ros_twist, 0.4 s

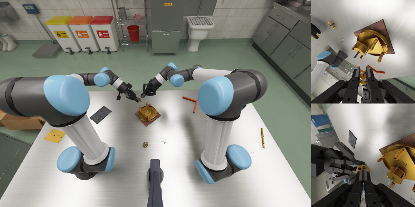R 495 77 181, -38 73 -57, -15 -65 -74, 1. L 472 132 160, -35 -71 -61, 87 1 -50, 14. Camera -86 -1 856, 60 -1 -80, -2 -100 0

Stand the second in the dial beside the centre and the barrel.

right_twist: {linear: {x: -0.024, y: -0.006, z: 0.033}, angular: {x: -0.27, y: 0.05, z: -0.05}}
right_gripper: {position: 0.000}
left_twist: {linear: {x: 0.016, y: 0.035, z: 0.030}, angular: {x: 0.00, y: 0.01, z: 0.00}}
left_gripper: {position: 0.014}
